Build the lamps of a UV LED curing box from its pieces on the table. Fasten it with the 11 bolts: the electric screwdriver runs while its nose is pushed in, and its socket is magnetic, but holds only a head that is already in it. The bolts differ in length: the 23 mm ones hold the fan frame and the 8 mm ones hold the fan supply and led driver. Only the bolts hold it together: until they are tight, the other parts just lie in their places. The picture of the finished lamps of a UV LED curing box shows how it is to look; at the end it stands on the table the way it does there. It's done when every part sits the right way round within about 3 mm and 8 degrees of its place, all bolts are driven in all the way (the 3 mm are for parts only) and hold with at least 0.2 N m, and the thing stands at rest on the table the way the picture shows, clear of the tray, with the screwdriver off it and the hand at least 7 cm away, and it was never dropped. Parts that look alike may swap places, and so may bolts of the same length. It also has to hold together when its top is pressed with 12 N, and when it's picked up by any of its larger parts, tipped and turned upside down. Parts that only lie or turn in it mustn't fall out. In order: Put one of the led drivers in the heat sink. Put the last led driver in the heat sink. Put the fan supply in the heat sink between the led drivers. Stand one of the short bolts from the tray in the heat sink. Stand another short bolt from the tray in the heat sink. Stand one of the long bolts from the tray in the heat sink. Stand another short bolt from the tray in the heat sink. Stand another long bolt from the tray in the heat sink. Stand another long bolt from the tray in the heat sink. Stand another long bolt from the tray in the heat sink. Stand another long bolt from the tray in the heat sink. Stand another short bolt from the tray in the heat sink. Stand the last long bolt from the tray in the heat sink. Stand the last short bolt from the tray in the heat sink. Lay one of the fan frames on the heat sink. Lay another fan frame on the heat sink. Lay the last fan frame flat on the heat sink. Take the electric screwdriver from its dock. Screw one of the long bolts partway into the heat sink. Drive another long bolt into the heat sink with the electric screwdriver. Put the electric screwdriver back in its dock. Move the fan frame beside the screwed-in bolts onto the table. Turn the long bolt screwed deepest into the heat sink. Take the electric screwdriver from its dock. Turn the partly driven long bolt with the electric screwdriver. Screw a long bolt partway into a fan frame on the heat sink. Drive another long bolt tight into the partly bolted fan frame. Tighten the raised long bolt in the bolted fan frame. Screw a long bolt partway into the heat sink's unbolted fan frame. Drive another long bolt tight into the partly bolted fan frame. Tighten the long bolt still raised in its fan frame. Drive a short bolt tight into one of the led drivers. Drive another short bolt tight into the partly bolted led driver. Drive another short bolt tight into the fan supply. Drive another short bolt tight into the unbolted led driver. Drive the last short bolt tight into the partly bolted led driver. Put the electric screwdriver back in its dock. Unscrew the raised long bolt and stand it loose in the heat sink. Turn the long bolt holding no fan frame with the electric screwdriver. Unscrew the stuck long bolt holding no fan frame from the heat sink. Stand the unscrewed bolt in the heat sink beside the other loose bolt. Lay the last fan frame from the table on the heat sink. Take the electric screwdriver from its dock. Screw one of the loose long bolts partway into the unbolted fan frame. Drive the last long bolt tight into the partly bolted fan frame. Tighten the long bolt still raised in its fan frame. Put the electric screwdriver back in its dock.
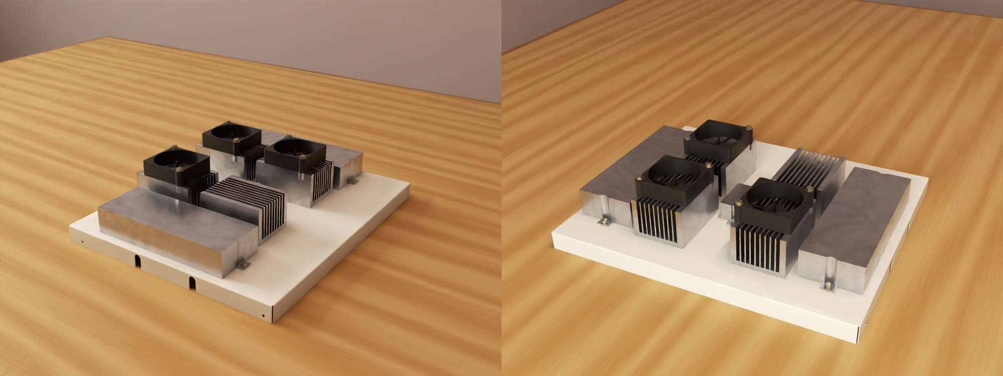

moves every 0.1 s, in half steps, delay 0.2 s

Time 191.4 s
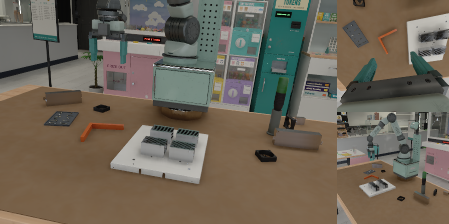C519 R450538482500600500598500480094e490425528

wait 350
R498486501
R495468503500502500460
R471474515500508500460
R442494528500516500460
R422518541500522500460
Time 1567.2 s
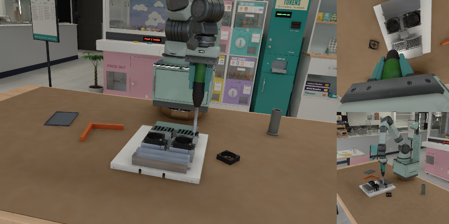C519 R526550456500600500404500527037e493435506

R500502500500486500500
R498502501500486500500
R498500501500488500500
R500500500500488500500
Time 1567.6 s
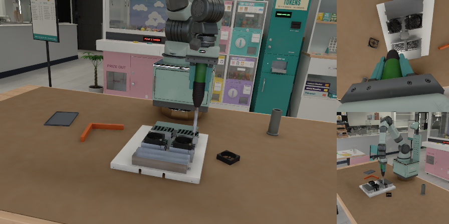C519 R526550456500600500402500518037e492435506

R500502500501488502500
R500500500501488502500
R500500500500488500500
R498500501500488500500
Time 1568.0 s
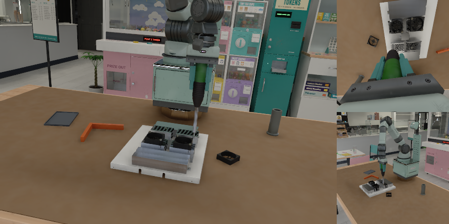C519 R526550456500600500400500510037e491436505

R500502500501486502500
R500502500501486502500
R500500500501488502500
R498500501500488500500
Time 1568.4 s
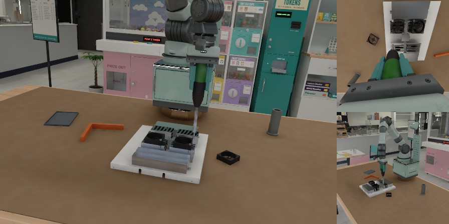C519 R526550456500600500400500500037e490436505

R498500501500488500500
R500502500500488500500
R500502500501488502500
R500500500501490502500
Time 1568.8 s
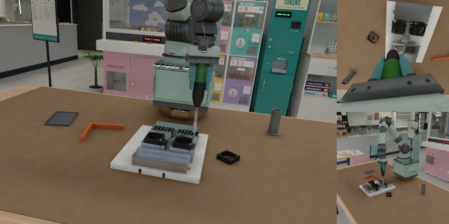C519 R526550457500600500400500492037e489437505

R498500501500494500500
R498500501500496500500
hold
hold
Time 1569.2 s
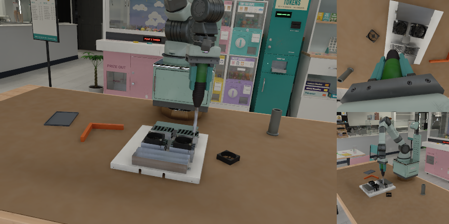C519 R526550457500600500401500486037e489437505

hold
hold
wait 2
R500492500
R500484500
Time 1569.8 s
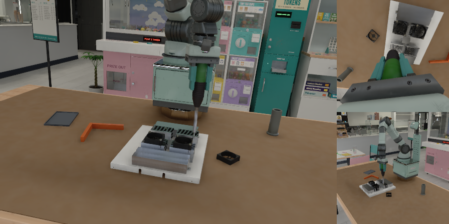C519 R526550457500600500401500485037e489437505

R500478500
R500478500
R501478502
R501480502
